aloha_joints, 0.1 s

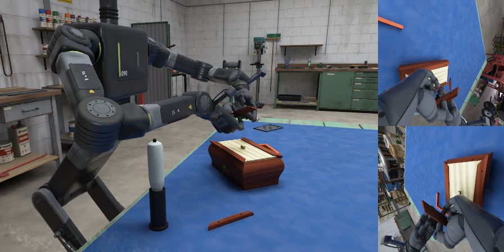R joints 53 35 -72 110 53 -30 154, 450 75 210, 11 99 11, 48 5 -87, 8, tips 18 30 106, 18 62 108, 6 45 63, -10 43 57, -22 41 52. L joints 58 58 -68 105 108 -38 101, 472 101 222, 0 -100 0, -47 0 88, 21, tips 17 -22 106, 17 -72 107, 6 -44 74, -10 -40 66, -21 -39 59. Torso joints 311. Base. Camera 639 -885 401, -35 91 -24, 93 36 -1
[1.006, 1.012, -1.190, 1.833, 1.892, -0.670, 1.760, 0.22, 0.017, -0.022, 0.106, 0.017, -0.072, 0.107, 0.006, -0.044, 0.074, -0.010, -0.040, 0.066, -0.021, -0.039, 0.059, 0.918, 0.614, -1.257, 1.919, 0.927, -0.531, 2.693, 0.08, 0.018, 0.030, 0.106, 0.018, 0.062, 0.108, 0.006, 0.045, 0.063, -0.010, 0.043, 0.057, -0.022, 0.041, 0.052, 0.311, 0.000, 0.000, 0.000]

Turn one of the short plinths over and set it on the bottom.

[0.984, 1.040, -1.157, 1.809, 1.956, -0.703, 1.683, 0.22, 0.017, -0.022, 0.106, 0.016, -0.072, 0.107, 0.006, -0.044, 0.074, -0.010, -0.041, 0.066, -0.021, -0.039, 0.060, 0.918, 0.614, -1.257, 1.919, 0.927, -0.531, 2.693, 0.04, 0.017, 0.032, 0.105, 0.018, 0.057, 0.106, 0.007, 0.045, 0.063, -0.010, 0.043, 0.056, -0.021, 0.041, 0.052, 0.311, 0.000, 0.000, 0.000]
